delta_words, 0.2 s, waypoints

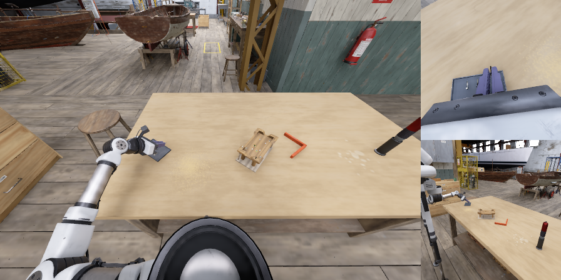R -251 535 488, 46 62 64, 83 -5 -55, 6. Base. Head 0 46. Camera 591, 0 72 69, 100 0 0

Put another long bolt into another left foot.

R right 40 up 31 away 5 tipnear 7 ccw 3 tipright 3 close 6 B500500500
